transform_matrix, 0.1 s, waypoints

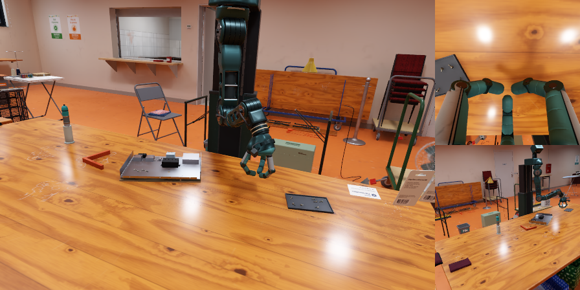R 372 171 71, -1 -1 -100, -67 -74 1, 15, tips 0 -16 137, 14 8 136, -14 8 137. Base. Camera 1263 180 494, -93 -17 -34, -19 98 5
matrix: 0.742 -0.670 -0.006 0.372 -0.670 -0.742 -0.012 0.171 0.004 0.013 -1.000 0.071; gripper: 0.015; thumb: 0.000 -0.016 0.137; index: 0.014 0.008 0.136; middle: -0.014 0.008 0.137
base: 0.000 0.000 0.000

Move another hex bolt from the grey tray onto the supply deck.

matrix: 0.885 -0.466 -0.003 0.381 -0.466 -0.885 -0.003 0.270 -0.002 0.004 -1.000 0.068
